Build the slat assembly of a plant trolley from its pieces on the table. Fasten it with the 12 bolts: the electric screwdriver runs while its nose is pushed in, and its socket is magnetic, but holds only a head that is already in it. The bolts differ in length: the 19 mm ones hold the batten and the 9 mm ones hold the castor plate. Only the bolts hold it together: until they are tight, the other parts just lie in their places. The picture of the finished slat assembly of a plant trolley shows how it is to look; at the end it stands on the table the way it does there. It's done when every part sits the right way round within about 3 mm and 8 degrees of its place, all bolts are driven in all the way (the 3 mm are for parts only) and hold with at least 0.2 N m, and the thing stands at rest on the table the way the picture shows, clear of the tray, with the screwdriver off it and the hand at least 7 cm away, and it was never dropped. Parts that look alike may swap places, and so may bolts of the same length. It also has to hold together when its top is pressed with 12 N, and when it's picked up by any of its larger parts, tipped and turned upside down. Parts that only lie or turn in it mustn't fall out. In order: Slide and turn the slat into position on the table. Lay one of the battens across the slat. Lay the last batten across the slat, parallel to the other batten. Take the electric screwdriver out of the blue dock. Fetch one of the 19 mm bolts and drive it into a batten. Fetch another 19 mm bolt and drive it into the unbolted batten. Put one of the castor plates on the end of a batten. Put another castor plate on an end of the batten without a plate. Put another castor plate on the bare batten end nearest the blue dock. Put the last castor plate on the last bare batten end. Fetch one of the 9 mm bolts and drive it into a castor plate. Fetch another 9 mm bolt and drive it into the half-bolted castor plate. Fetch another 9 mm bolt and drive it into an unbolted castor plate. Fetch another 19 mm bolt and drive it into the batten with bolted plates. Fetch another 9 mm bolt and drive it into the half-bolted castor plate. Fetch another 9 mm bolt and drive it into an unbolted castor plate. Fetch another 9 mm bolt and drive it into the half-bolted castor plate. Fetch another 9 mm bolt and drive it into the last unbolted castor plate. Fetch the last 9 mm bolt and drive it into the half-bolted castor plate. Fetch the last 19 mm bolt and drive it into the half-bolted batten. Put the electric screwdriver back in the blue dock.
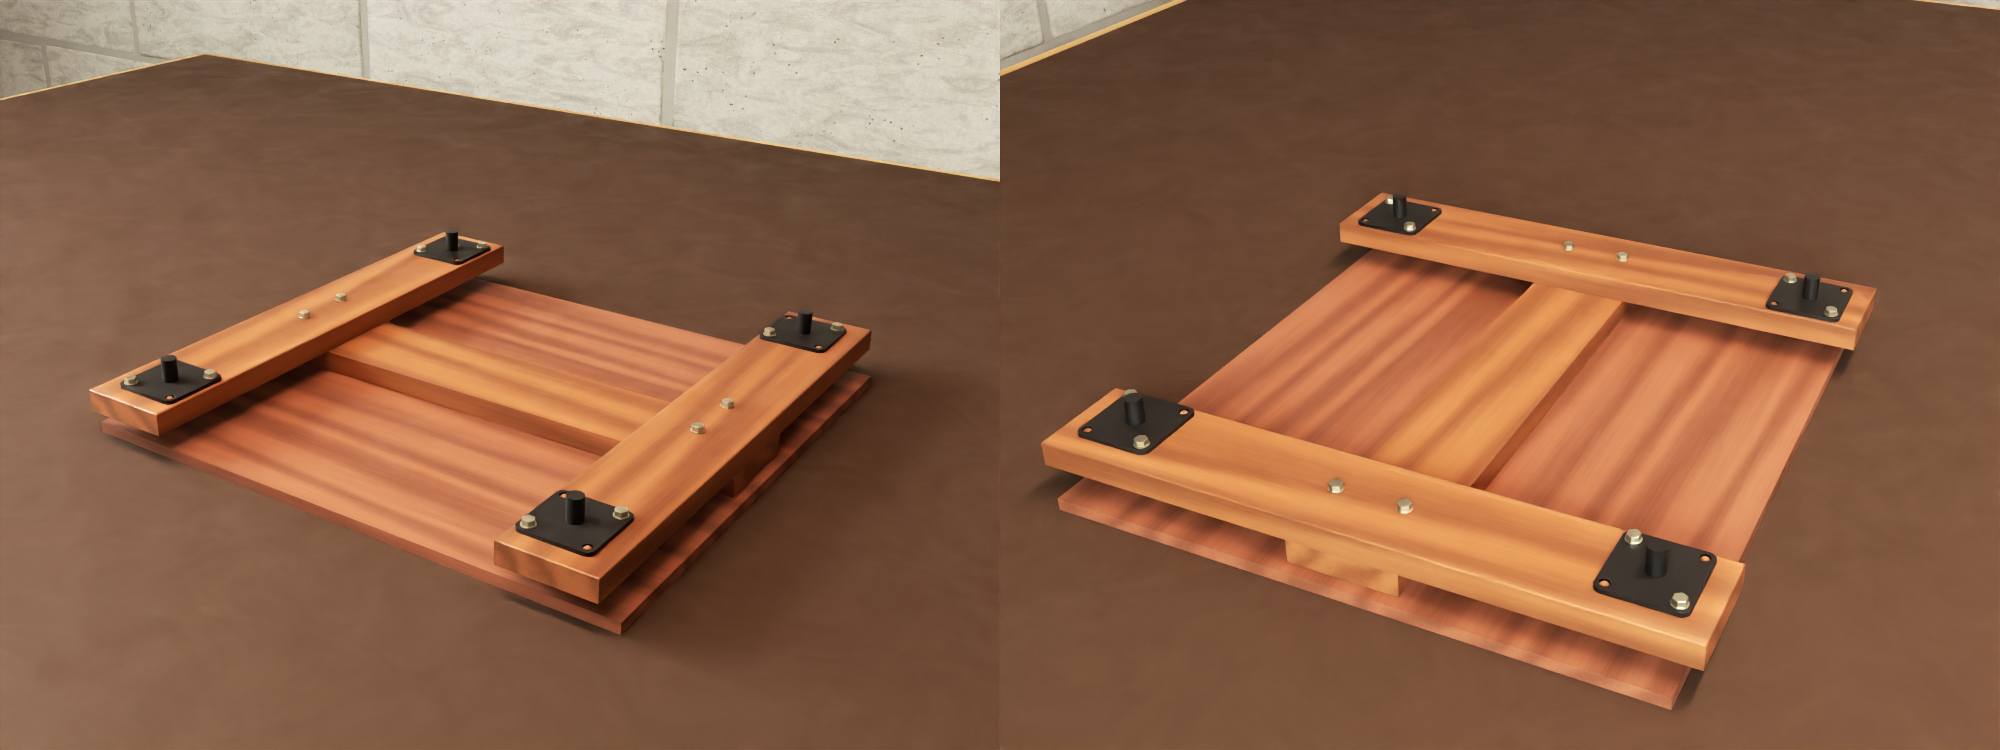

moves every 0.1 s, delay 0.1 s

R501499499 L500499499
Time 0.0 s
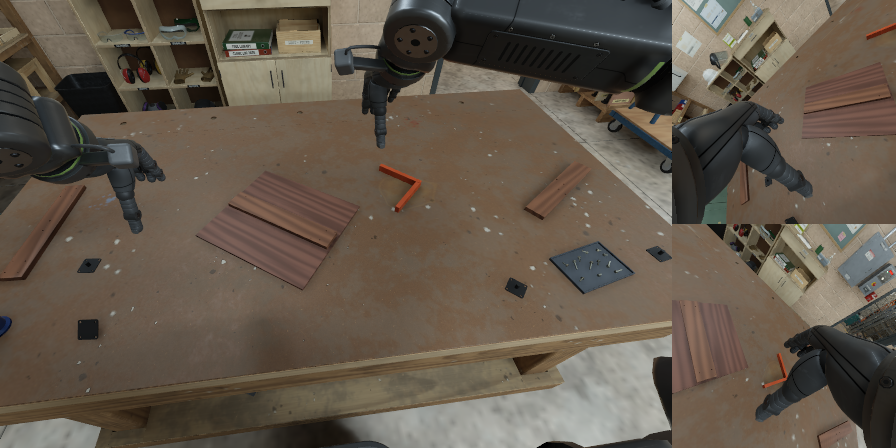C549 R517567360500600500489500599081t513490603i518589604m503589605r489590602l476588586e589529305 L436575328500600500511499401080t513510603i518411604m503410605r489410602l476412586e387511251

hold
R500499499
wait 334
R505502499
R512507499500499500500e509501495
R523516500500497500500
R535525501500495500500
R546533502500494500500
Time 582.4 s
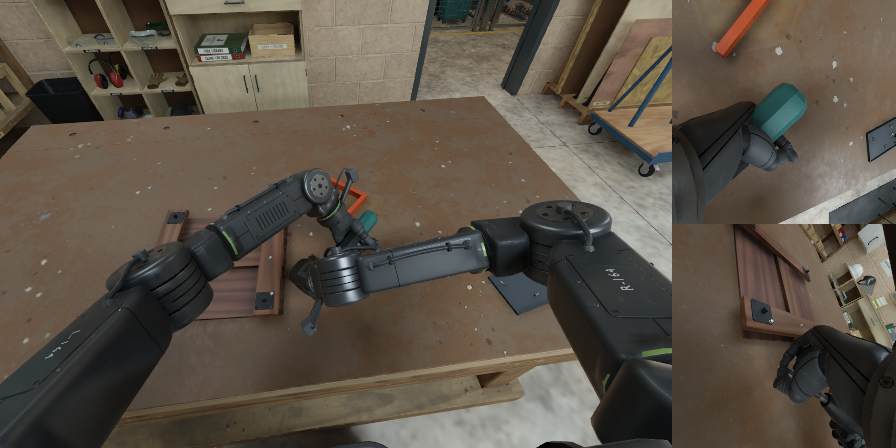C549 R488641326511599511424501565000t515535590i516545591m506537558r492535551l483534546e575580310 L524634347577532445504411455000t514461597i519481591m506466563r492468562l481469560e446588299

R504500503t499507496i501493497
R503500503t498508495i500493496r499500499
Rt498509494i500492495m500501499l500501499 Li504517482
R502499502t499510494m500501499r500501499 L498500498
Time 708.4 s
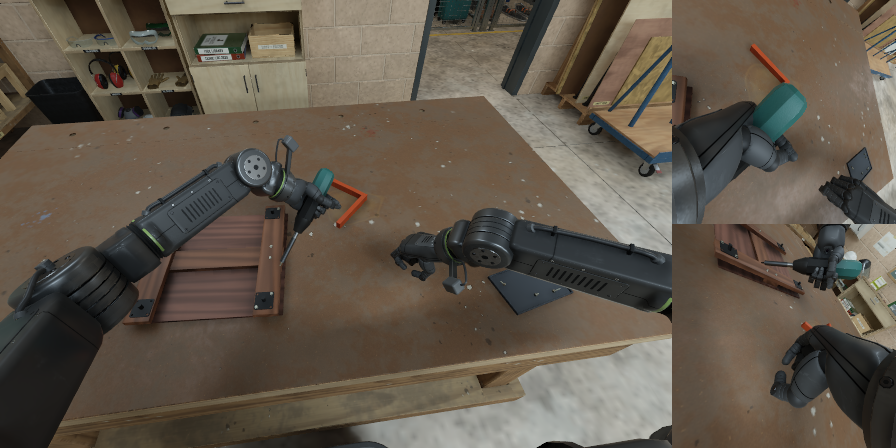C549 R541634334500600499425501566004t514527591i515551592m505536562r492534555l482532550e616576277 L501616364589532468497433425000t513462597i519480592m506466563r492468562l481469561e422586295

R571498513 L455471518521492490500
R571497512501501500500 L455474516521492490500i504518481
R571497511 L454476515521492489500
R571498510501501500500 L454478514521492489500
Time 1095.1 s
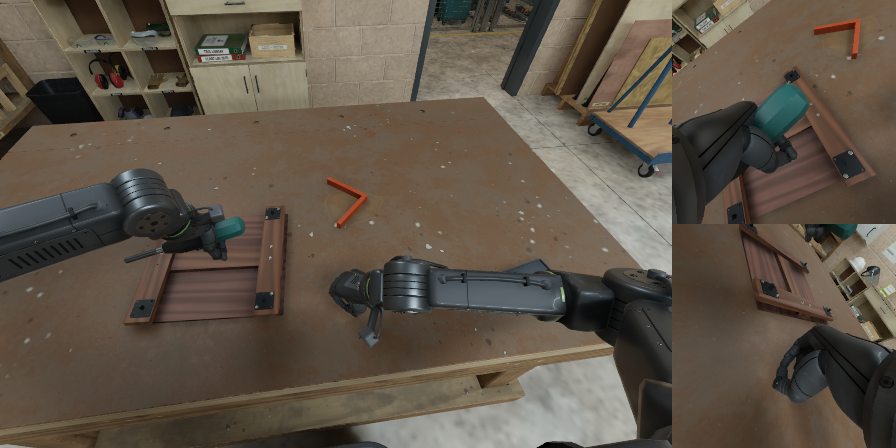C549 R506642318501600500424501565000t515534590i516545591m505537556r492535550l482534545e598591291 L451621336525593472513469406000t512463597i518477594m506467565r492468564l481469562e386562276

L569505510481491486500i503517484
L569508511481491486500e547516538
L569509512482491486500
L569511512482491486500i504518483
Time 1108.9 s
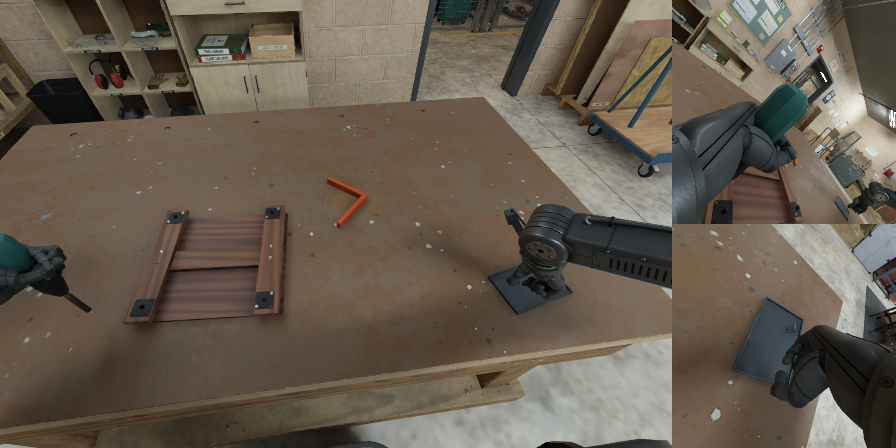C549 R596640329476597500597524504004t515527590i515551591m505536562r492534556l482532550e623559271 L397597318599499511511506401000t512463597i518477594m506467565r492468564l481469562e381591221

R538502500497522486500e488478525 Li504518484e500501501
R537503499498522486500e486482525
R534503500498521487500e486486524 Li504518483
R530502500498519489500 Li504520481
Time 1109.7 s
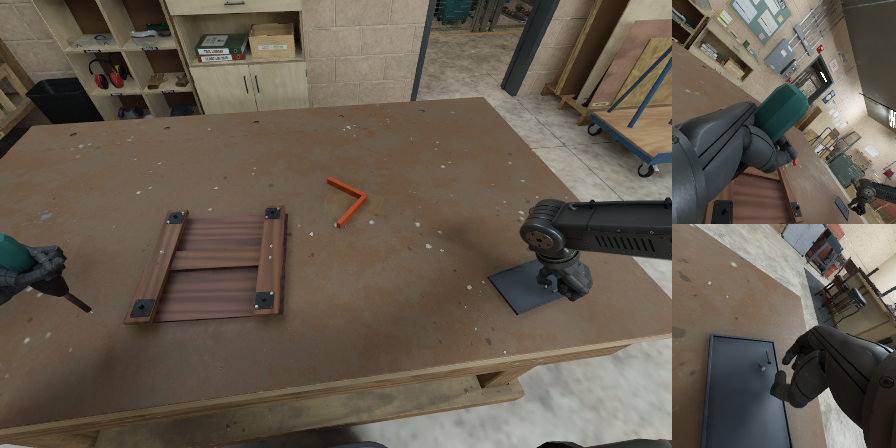C549 R615644329499600500594501465004t515527590i515551591m505536562r492534556l482532550e617552283 L397597318599499511511506401000t511462597i518477595m506467565r492468564l481469562e381592220

hold
hold
hold
Li504518482
Li504518483
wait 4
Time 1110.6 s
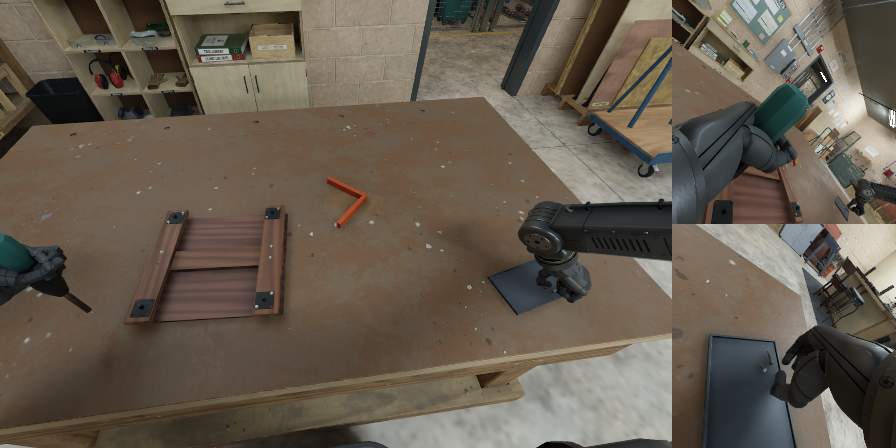C549 R616645329500600500593500464004t515527590i515551591m505536562r492534556l482532550e616552285 L397598318599499511511506401000t511463597i518477595m506467565r492468564l481469562e381592220

hold
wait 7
Li503517484
hold
L504499500
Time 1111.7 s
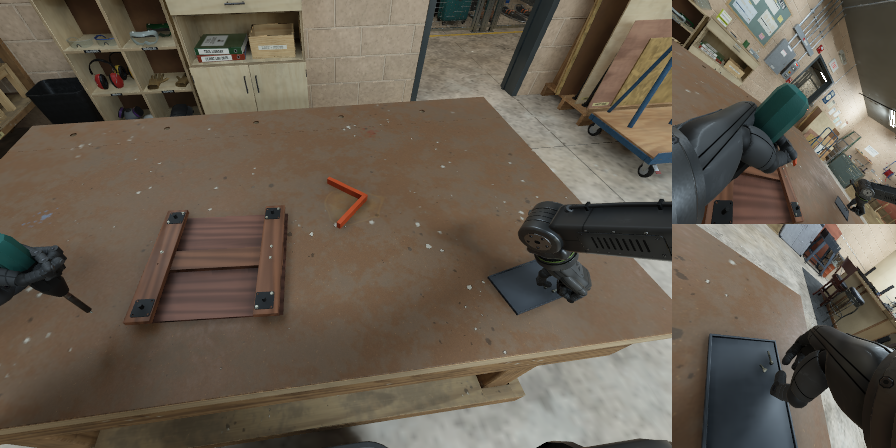C549 R616645329500600500593500464004t515527590i515551591m505536562r492534556l482532550e616552285 L397598318599499511511506401000t512463597i518477594m506467565r492468564l481469562e381592220

L511499502i504518483e503508501
L521499506e508516502
L534500510e514525503
Re498498503 L544500513e518529505
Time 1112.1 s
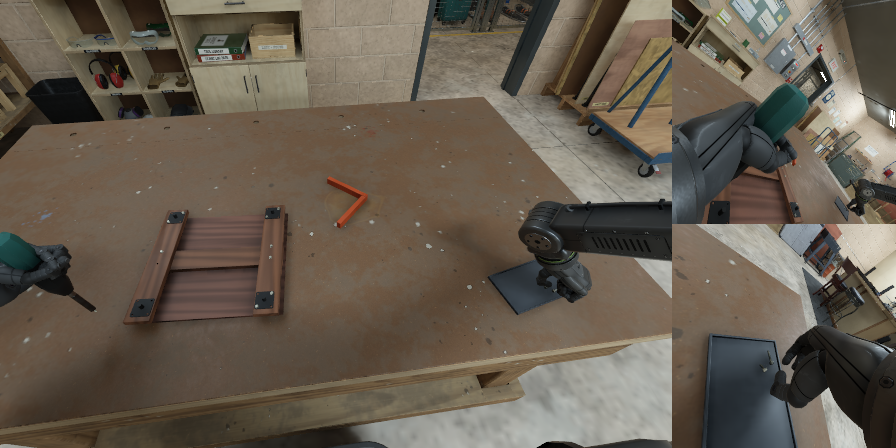C549 R616645329500600500593500464004t515527590i515551591m505536562r492534556l482532550e616552284 L399597319599499511511506401000t511462597i518477595m506467565r492468564l481469562e382594220

L549500514
L547500513
L538502511
L526504508
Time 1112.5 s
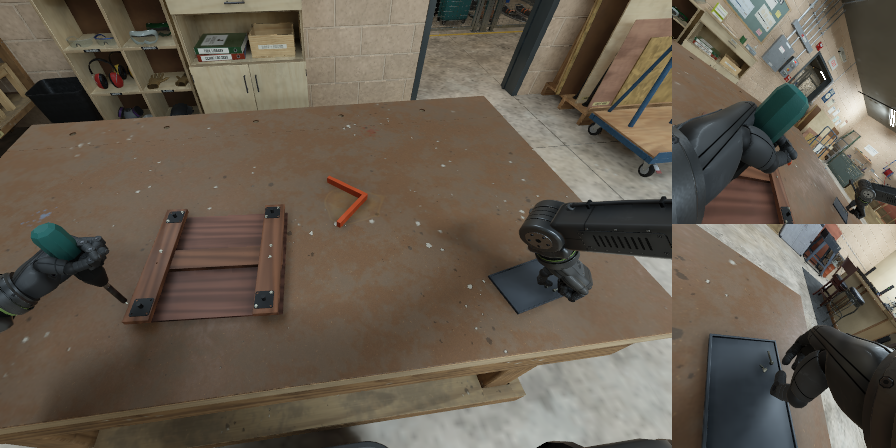C549 R616644329500600500593500464004t515527590i515551591m505536562r492534556l482532550e616551285 L413597323599499511511506401000t511462597i518477595m506467565r492468564l481469562e387601222

L515507504
L507507501
L503505500
hold
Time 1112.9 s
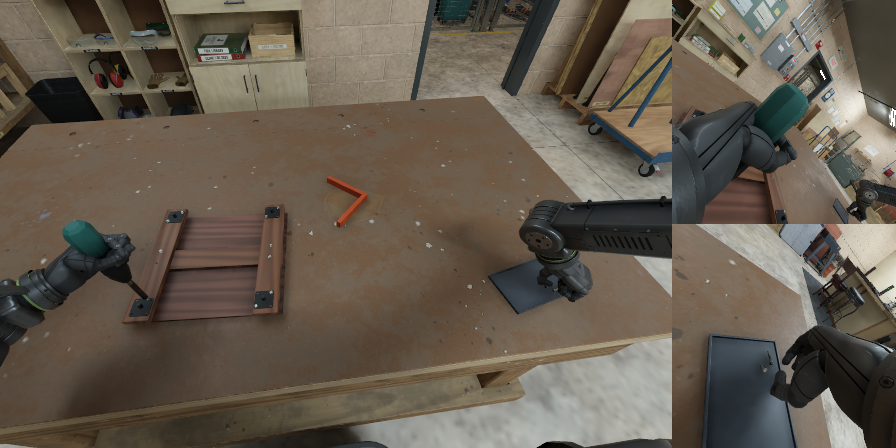C549 R616644329500600500593500464004t515527590i515551591m505536562r492534556l482532550e616551285 L420599325599499511511506401000t512463597i518477594m506467565r492468564l481469562e389604223

Li503517484
hold
hold
Li504518483
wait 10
Li503517484
L500501499
L500504500
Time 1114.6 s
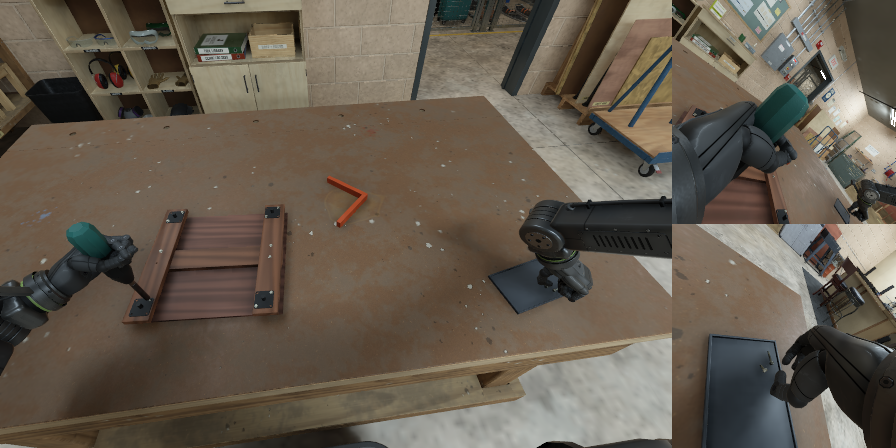C549 R616644329500600500593500464004t515527590i515551591m505536562r492534556l482532550e616551285 L420600326599499511511506401000t511462597i518477594m506467565r492468564l481469562e390604223

L500507500i504518483
L500509500
L501509500
L501507500
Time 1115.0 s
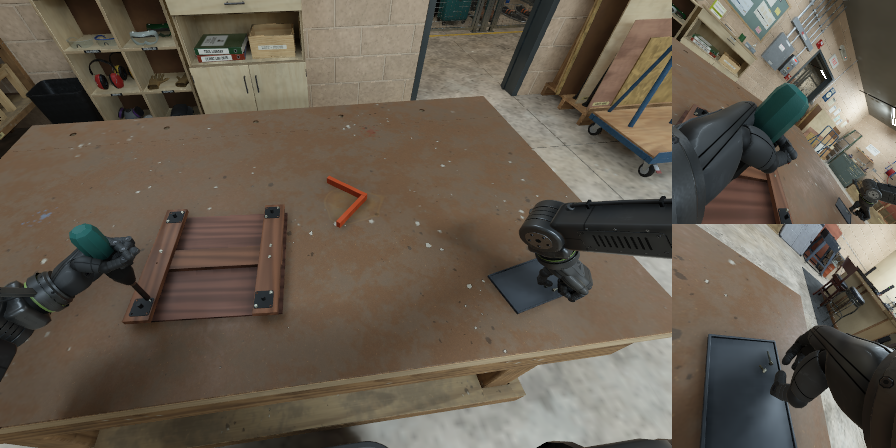C549 R615645329500600500593500464004t515527590i515551591m505536562r492534556l482532550e615551285 L420602326599499511511506401000t512462597i518477595m506467565r492468564l481469562e390605224

L501505500
hold
hold
L499503499
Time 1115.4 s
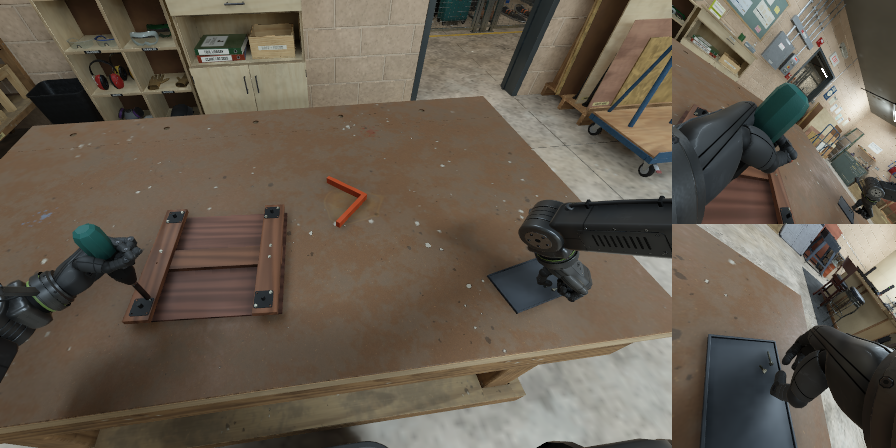C549 R615645329500600500593500464004t515527590i515551591m505536562r492534556l482532550e615551286 L420602327599501511511506401000t512463597i518477595m506467565r492468564l481469562e389605225

L498503499
L498501499i504517484
hold
L499502498
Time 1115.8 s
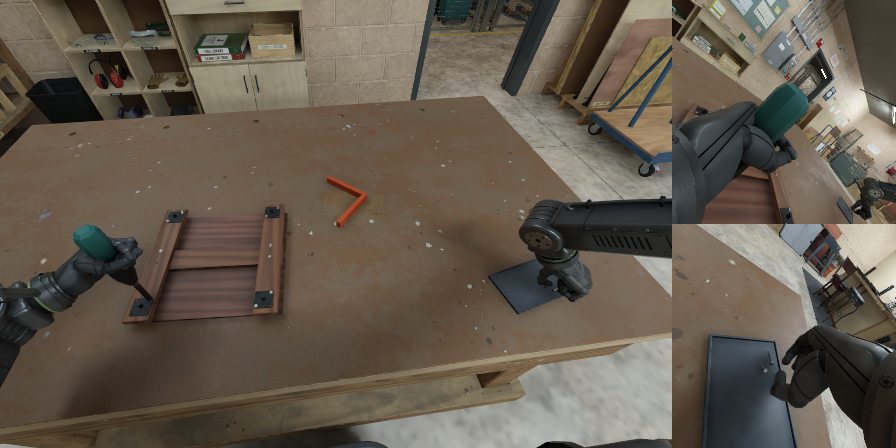C549 R615644329500600500593500464004t515527590i515551591m505536562r492534556l482532550e615551285 L420603326599500511511506401000t512463597i518477594m506467565r492468564l481469562e390605224

hold
L499502498
L499503498
L500503498
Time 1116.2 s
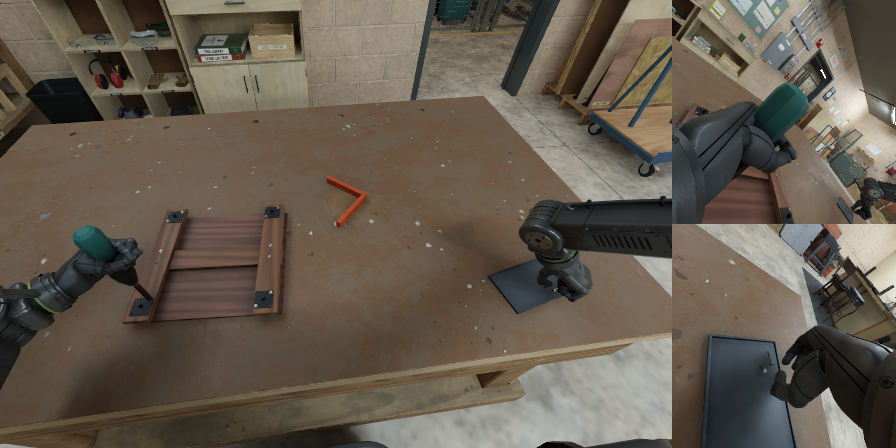C549 R615645329500600500593500464004t515527590i515551591m505536562r492534556l482532550e615551285 L420603326599500511511506401000t512463597i518477594m506467565r492468564l481469562e390605224

hold
Li503517484
L500502499
L500502500
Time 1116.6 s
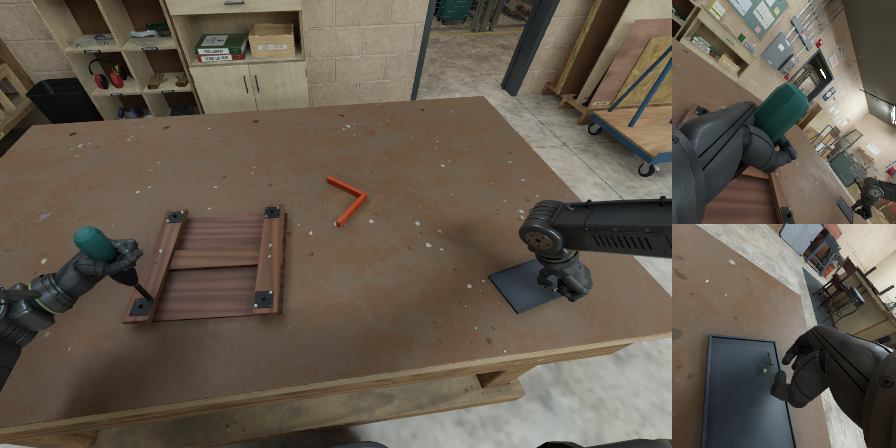C549 R615645329500600500593500464004t515527590i515551591m505536562r492534556l482532550e615551285 L420603326599500511511506401000t512463597i518477594m506467565r492468564l481469562e390606224

L500503500
hold
L499503500
Li504518484
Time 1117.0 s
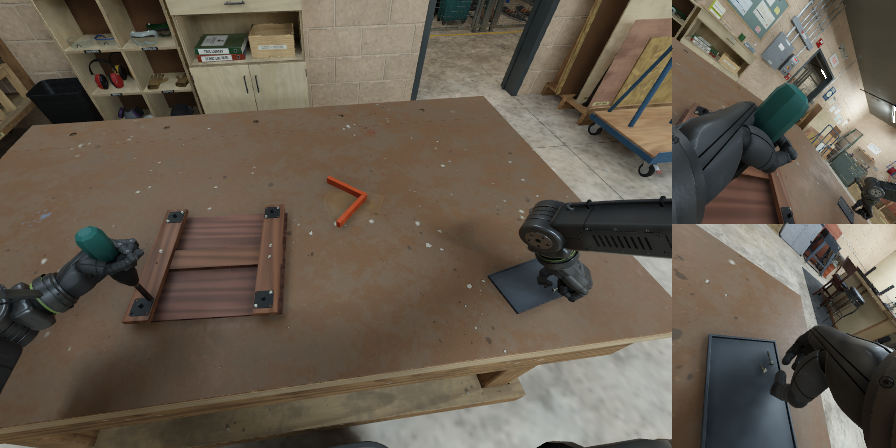C549 R615645329500600500593500464004t515527590i515551591m505536562r492534556l482532550e615551285 L421604326599500511511506401000t512463597i518477594m506467565r492468564l481469562e390606224

L498502500
L498502499i504518483
L497502499i504520481
L498503498
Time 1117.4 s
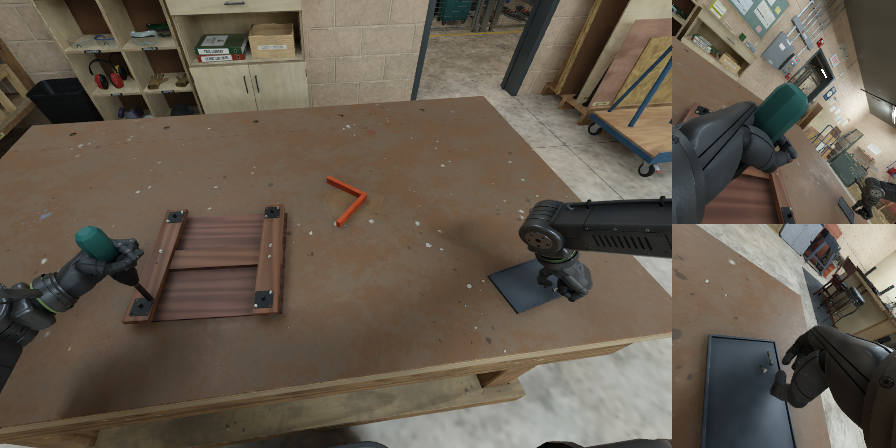C549 R615645329500600500593500464004t515527590i515551591m505536562r492534556l482532550e615551285 L420604327599500511511506401000t511462597i518476595m506467565r492468564l481469562e390606225

L498503497
hold
L499502497
L500502497
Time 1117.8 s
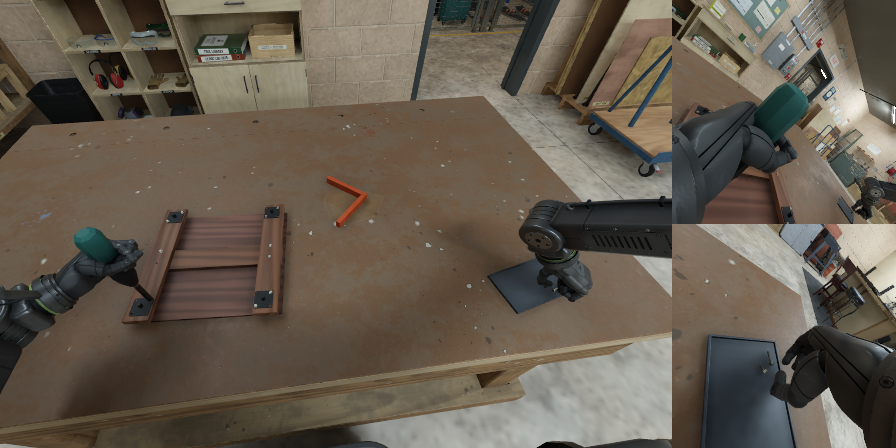C549 R615645329500600500593500464004t515527590i515551591m505536562r492534556l482532550e615551285 L420604326599500511511506401000t511462597i518477595m506467565r492468564l481469562e390606224

hold
Li504518482
Li504518483
hold
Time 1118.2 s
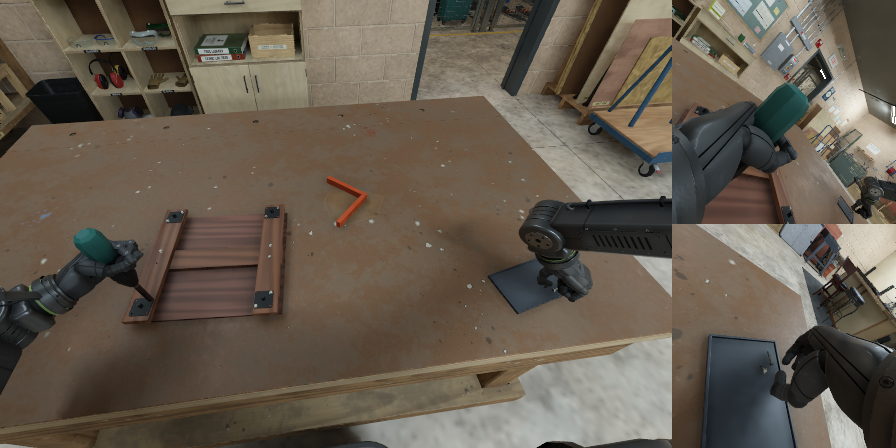C549 R615645329500600500593500464004t515527590i515551591m505536562r492534556l482532550e615551285 L420604326599500511511507401000t512463597i518477594m506467565r492468564l481469562e391606224

hold
hold
L500503499e555547517
hold
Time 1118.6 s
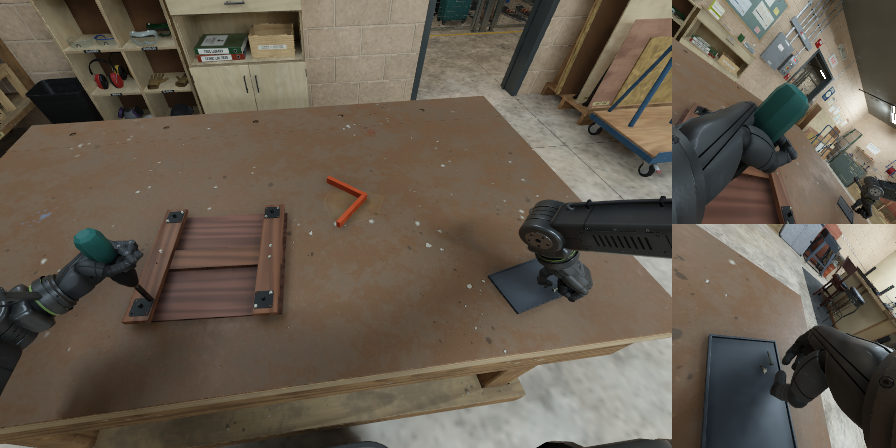C549 R615645329500600500593500464004t515527590i515551591m505536562r492534556l482532550e615551285 L420604326599500511511507401000t512463597i518477595m506467565r492468564l481469562e391606224

L500504501
hold
hold
hold
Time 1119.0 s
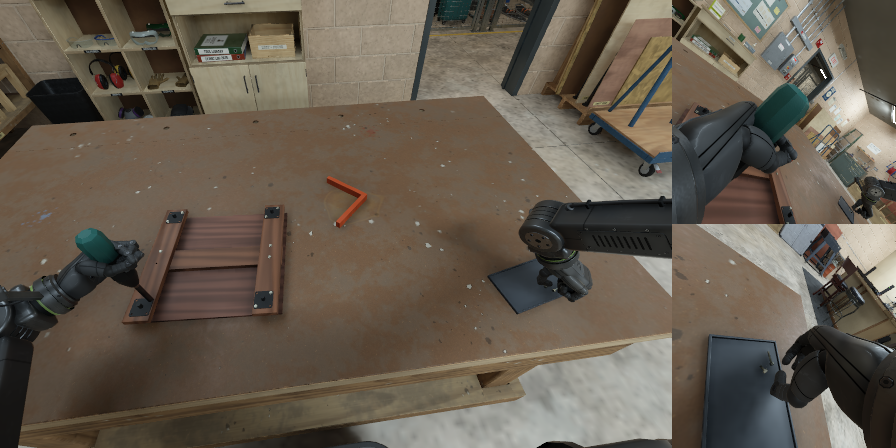C549 R615645329500600500593500464004t515527590i515551591m505536562r492534556l482532550e615551285 L420604326599500511511506401000t512463597i518477594m506467565r492468564l481469562e404617228

L500503499
hold
L500503499i503517484
hold
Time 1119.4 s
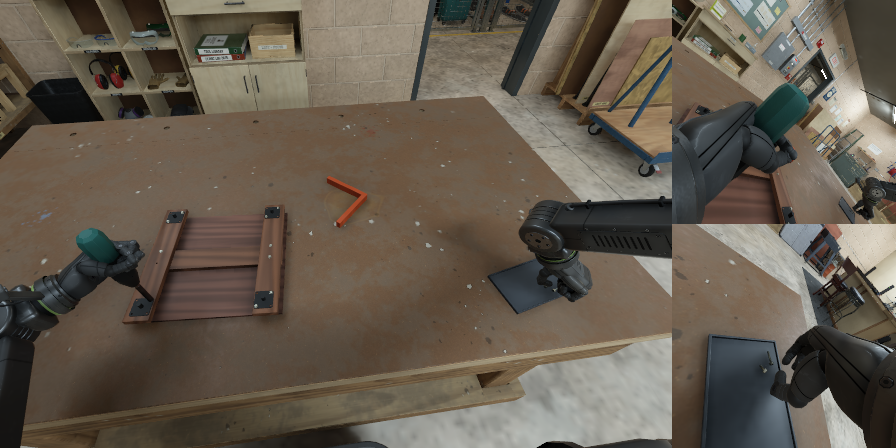C549 R615645329500600500593500464004t515527590i515551591m505536562r492534556l482532550e615551285 L421604326599500512512506401000t512463597i518478594m506467565r492468564l481469562e404618228

hold
hold
Li504518483
hold
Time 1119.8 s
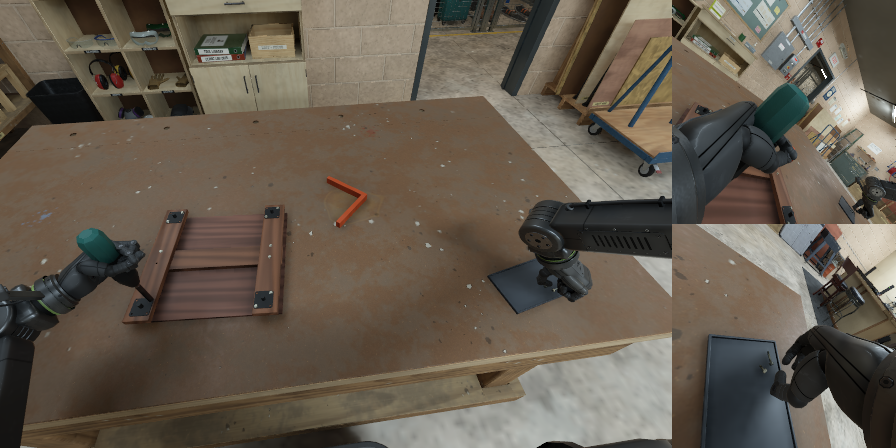C549 R615645329500600500593500464004t515527590i515551591m505536562r492534556l482532550e615551285 L421605326599501511511506401000t512463597i518477594m506467565r492468564l481469562e404618228

L499503499
Le509506504
hold
L499504499
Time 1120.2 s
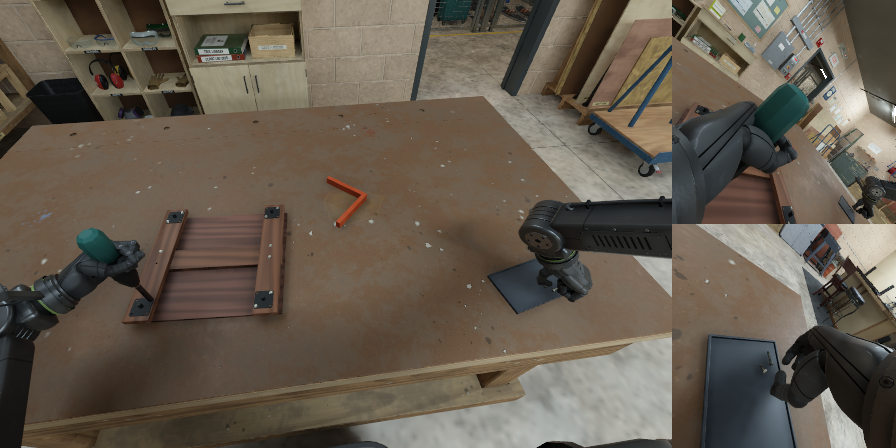C549 R615645329500600500593500464004t515527590i515551591m505536562r492534556l482532550e615551285 L420605326599501511511506401000t512463597i518477595m506467565r492468564l481469562e405618229

hold
Li504518483
hold
L499504499
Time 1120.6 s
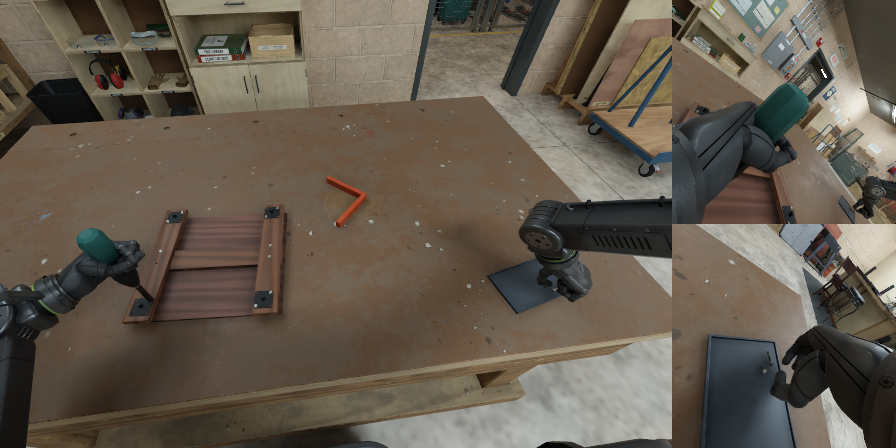C549 R615645329500600500593500464004t515527590i515551591m505536562r492534556l482532550e615551285 L420605326599501511511506401000t512463597i518477595m506467565r492468564l481469562e406619229

hold
hold
hold
hold
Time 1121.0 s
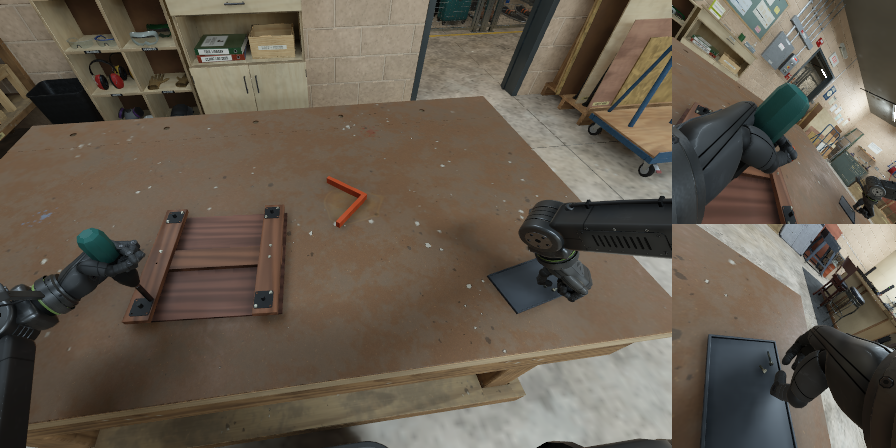C549 R615645329500600500593500464004t515527590i515551591m505536562r492534556l482532550e615551285 L420605326599501511511506401000t512463597i518477595m506467565r492468564l481469562e406619229

hold
hold
Li504517484
hold
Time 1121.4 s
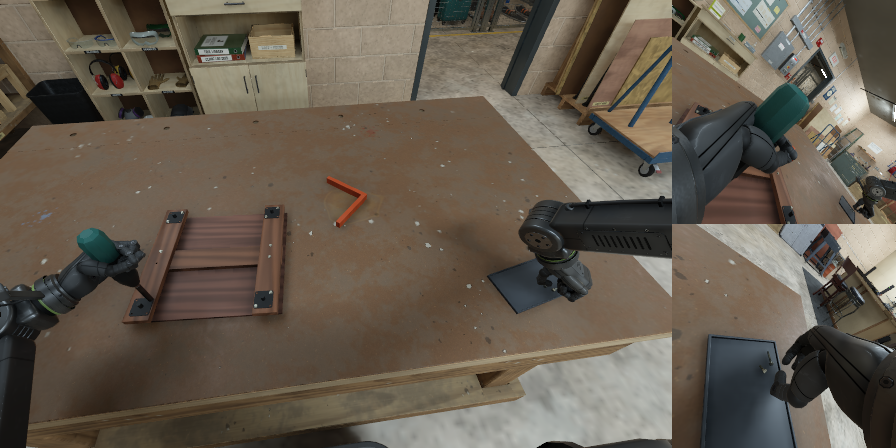C549 R615645329500600500593500464004t515527590i515551591m505536562r492534556l482532550e615551285 L420605326599501511511506401000t512463597i518477594m506467565r492468564l481469562e406619229

Li503517484
hold
hold
hold
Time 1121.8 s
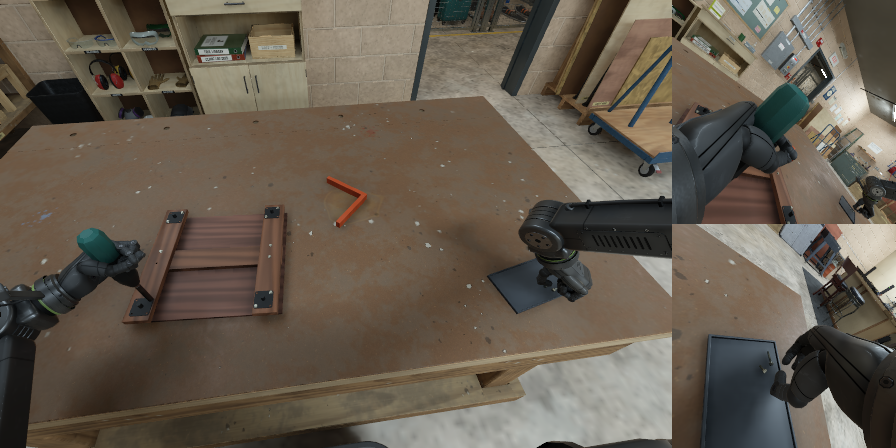C549 R615645329500600500593500464004t515527590i515551591m505536562r492534556l482532550e615551285 L420605326599501511511506401000t512463597i518477595m506467565r492468564l481469562e406619229

Li504518483
hold
hold
hold
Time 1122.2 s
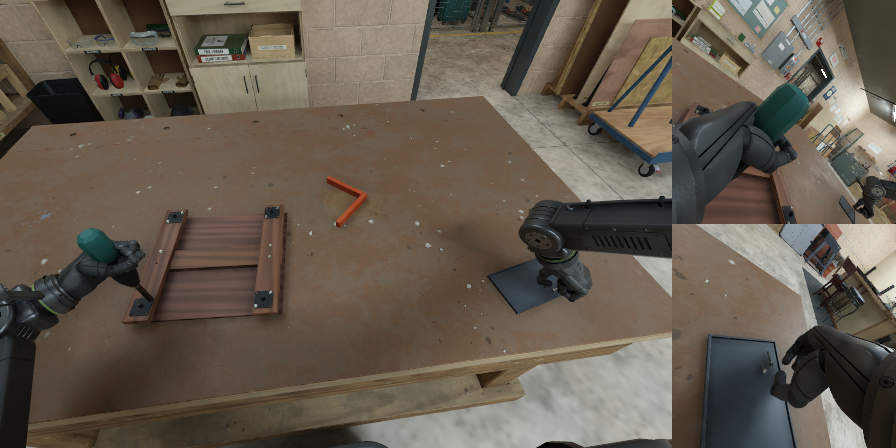C549 R615645329500600500593500464004t515527590i515551591m505536562r492534556l482532550e615551285 L420605326599501511511506401000t512463597i518477595m506467565r492468564l481469562e406619229

hold
hold
Li504518483
hold
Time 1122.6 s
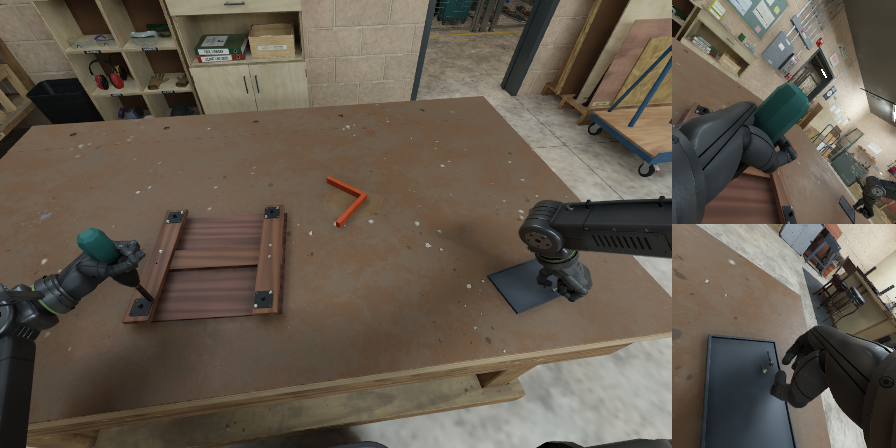C549 R615645329500600500593500464004t515527590i515551591m505536562r492534556l482532550e615551285 L420605326599501511511506401000t512463597i518477595m506467565r492468564l481469562e406619229

hold
hold
hold
hold
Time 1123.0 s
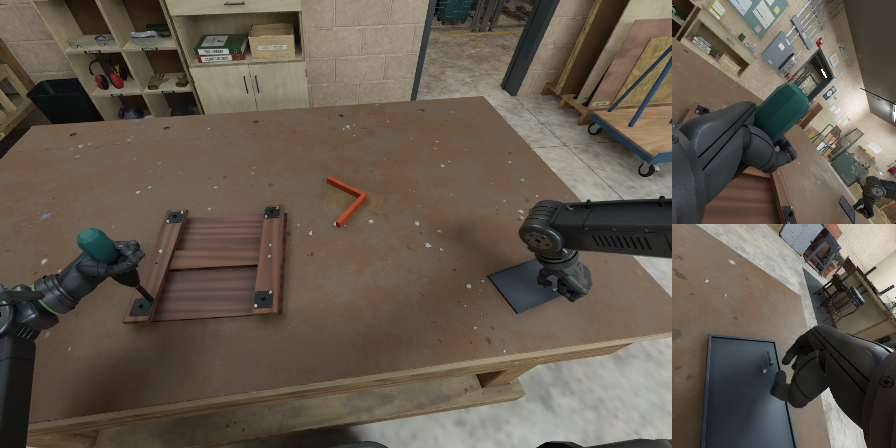C549 R615645329500600500593500464004t515527590i515551591m505536562r492534556l482532550e615551285 L420605326599501511511506401000t512463597i518477595m506467565r492468564l481469562e406619229

hold
hold
Li504517484
hold
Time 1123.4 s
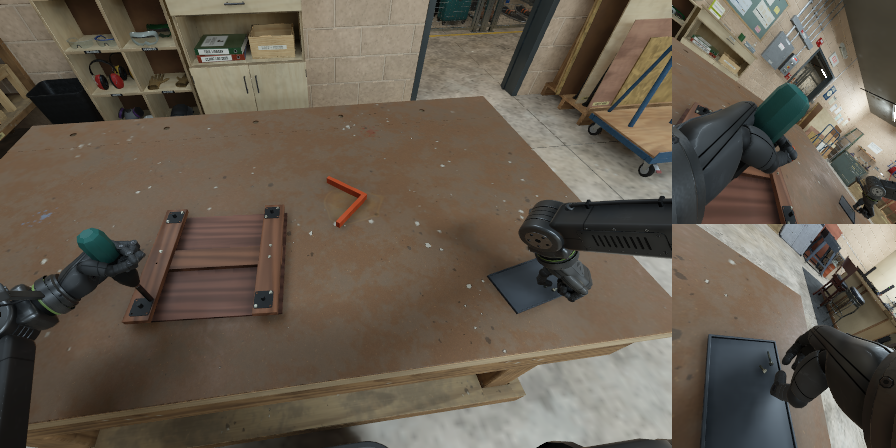C549 R615645329500600500593500464004t515527590i515551591m505536562r492534556l482532550e615551285 L420605326599501511511506401000t512463597i518477594m506467565r492468564l481469562e406619229

hold
hold
hold
hold
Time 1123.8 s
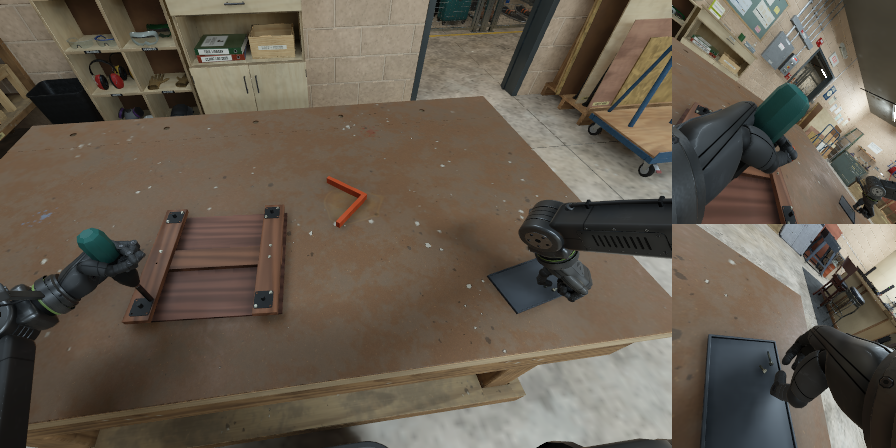C549 R615645329500600500593500464004t515527590i515551591m505536562r492534556l482532550e615551285 L420605326599501511511506401000t512463597i518477594m506467565r492468564l481469562e406619229

Li503517484
hold
hold
hold
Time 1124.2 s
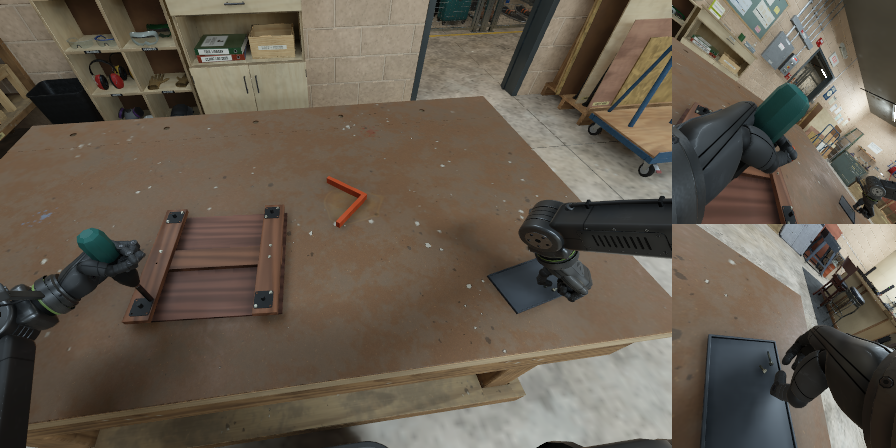C549 R615645329500600500593500464004t515527590i515551591m505536562r492534556l482532550e615551285 L420605326599501511511506401000t512463597i518477594m506467565r492468564l481469562e406619229

hold
hold
Li504517484
hold
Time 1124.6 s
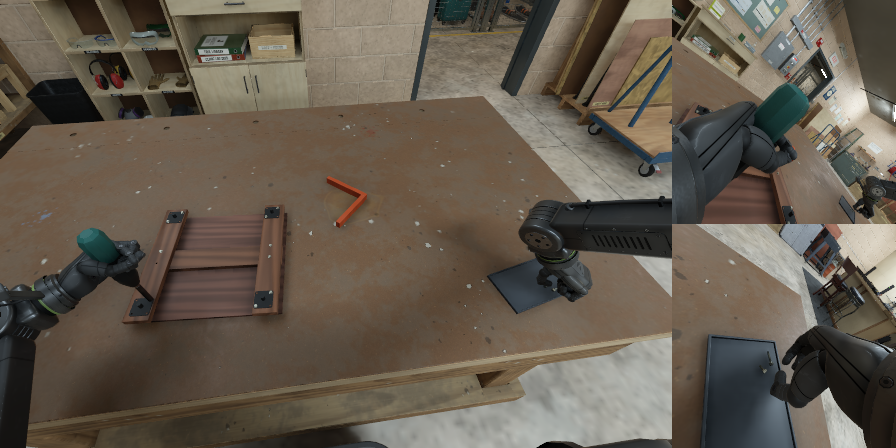C549 R615645329500600500593500464004t515527590i515551591m505536562r492534556l482532550e615551285 L420605326599501511511506401000t512463597i518477594m506467565r492468564l481469562e406619229

hold
hold
hold
hold
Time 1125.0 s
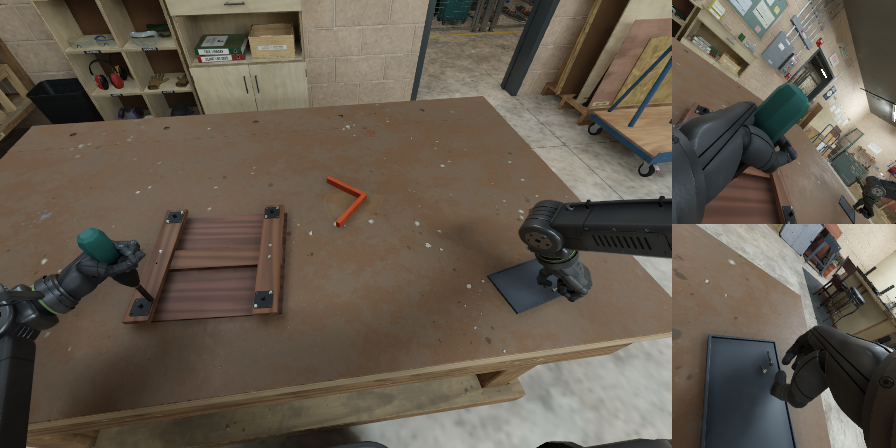C549 R615645329500600500593500464004t515527590i515551591m505536562r492534556l482532550e615551285 L420605326599501511511506401000t512463597i518477594m506467565r492468564l481469562e406619229

hold
hold
hold
Li503517485
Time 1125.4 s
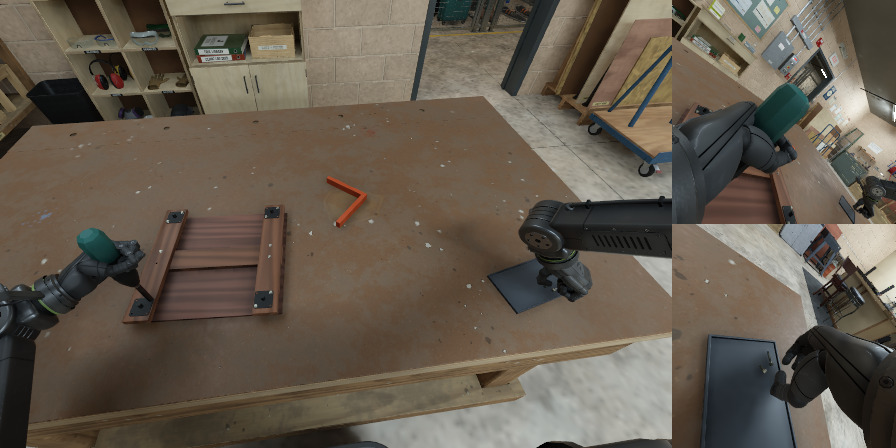C549 R615645329500600500593500464004t515527590i515551591m505536562r492534556l482532550e615551285 L420605326599501511511506401000t512463597i518477594m506467565r492468564l481469562e406619229

hold
Lt511481491
Lt511481492i504519482
hold
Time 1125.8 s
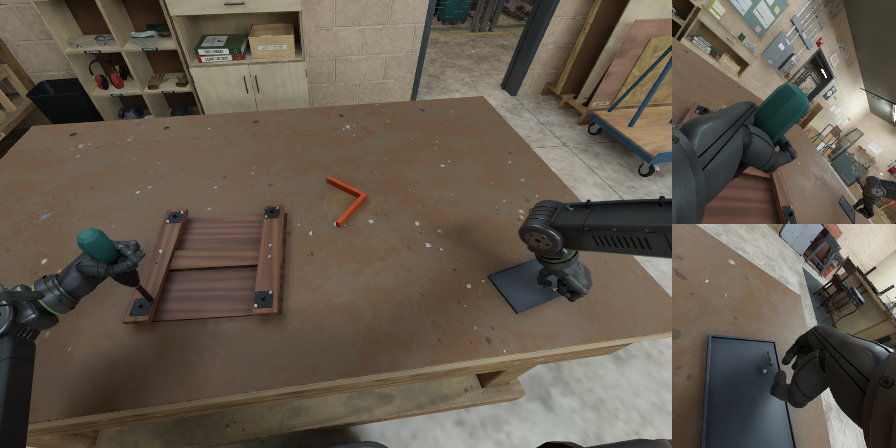C549 R615645329500600500593500464004t515527590i515551591m505536562r492534556l482532550e615551285 L420605326599501511511506401000t511462596i518476596m506467565r492468564l481469562e406619229

hold
hold
Lt511481491
hold
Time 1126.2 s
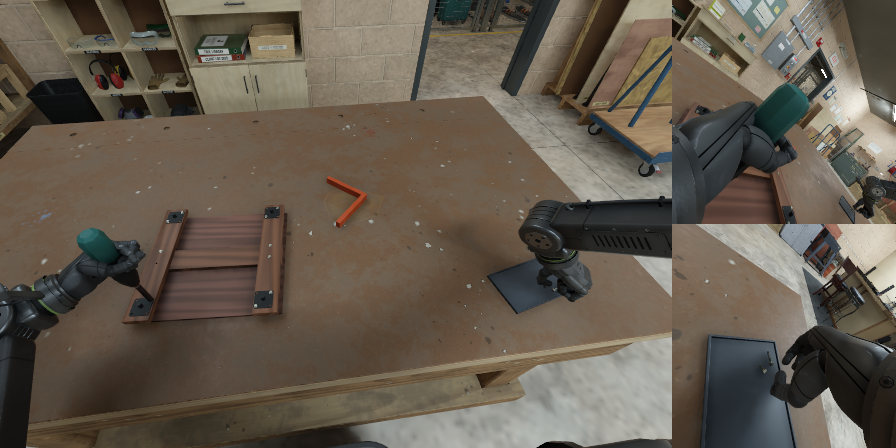C549 R615645329500600500593500464004t515527590i515551591m505536562r492534556l482532550e615551285 L420605326599501511511506401000t511463597i518477595m506467565r492468564l481469562e406619229

hold
Li504518483
hold
hold
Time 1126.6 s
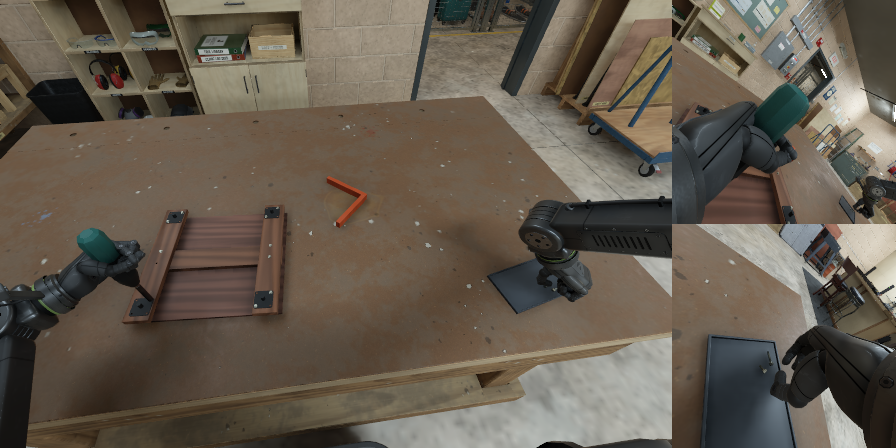C549 R615645329500600500593500464004t515527590i515551591m505536562r492534556l482532550e615551285 L420605326599501511511506401000t512463596i518477595m506467565r492468564l481469562e406619229

Lt511482492
hold
hold
hold
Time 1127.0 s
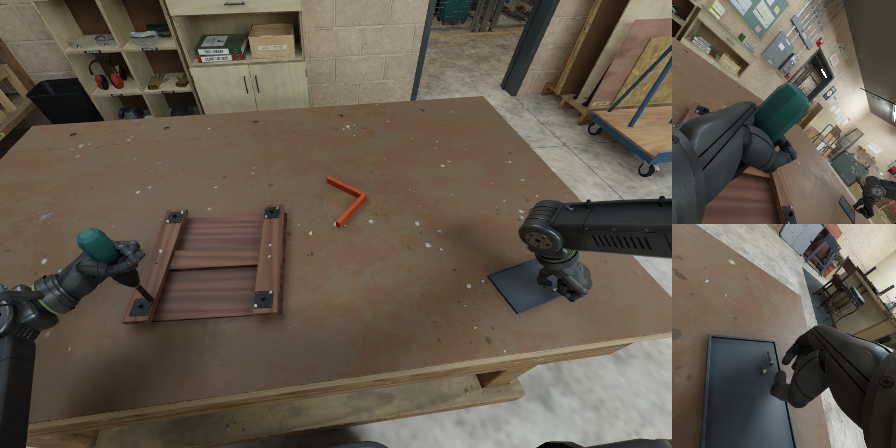C549 R615645329500600500593500464004t515527590i515551591m505536562r492534556l482532550e615551285 L420605326599501511511506401000t512463597i518477595m506467565r492468564l481469562e406619229

hold
hold
Lt511481492i504517484
hold
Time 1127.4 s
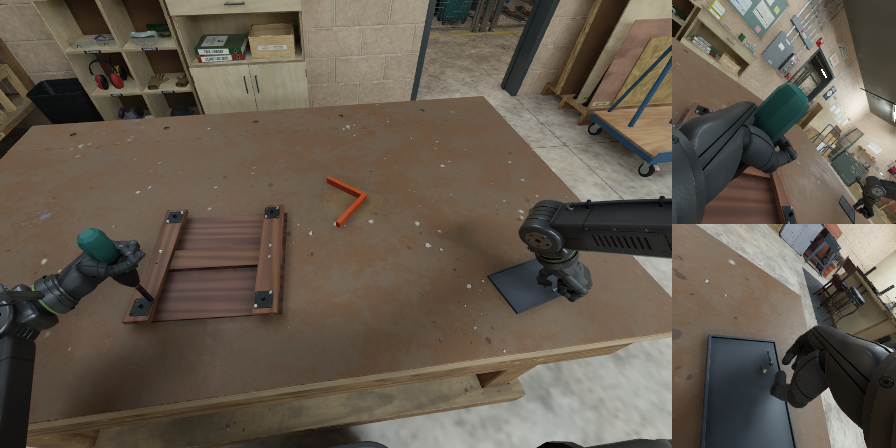C549 R615645329500600500593500464004t515527590i515551591m505536562r492534556l482532550e615551285 L420605326599501511511506401000t512463597i518477594m506467565r492468564l481469562e406619229

hold
Lt511481491
hold
hold
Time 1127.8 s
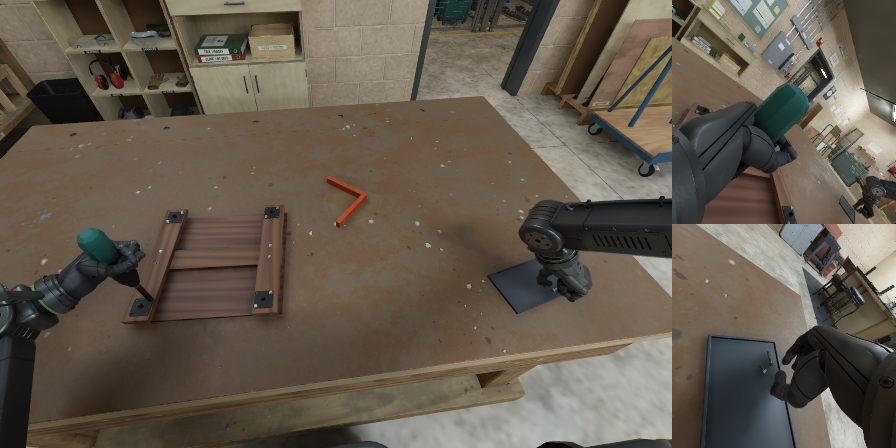C549 R615645329500600500593500464004t515527590i515551591m505536562r492534556l482532550e615551285 L420605326599501511511506401000t512463597i518477595m506467565r492468564l481469562e406619229

hold
Li503517484
hold
hold
